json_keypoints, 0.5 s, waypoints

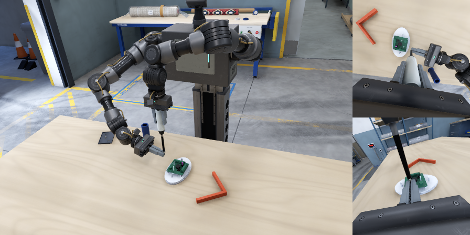R 502 -25 81, 0 97 -24, 100 0 0, 2. L 501 -13 262, 0 0 -100, 0 -100 0, 30. Base. Camera 1323 507 865, -75 -40 -52, -43 90 -7
{"right": {"points": [502.6, -141.4, 110.1, 491.5, -25.0, 80.9, 513.3, -24.9, 81.0]}, "left": {"points": [500.7, -13.1, 381.9, 500.7, -38.4, 262.0, 500.8, 11.7, 261.9]}, "base": [0.0, 0.0, 0.000]}

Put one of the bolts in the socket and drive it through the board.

{"right": {"points": [502.1, -140.6, 110.1, 492.2, -24.2, 80.9, 512.2, -24.3, 80.6]}, "left": {"points": [500.2, -14.0, 375.9, 500.7, -33.4, 255.8, 500.8, 6.7, 256.0]}}
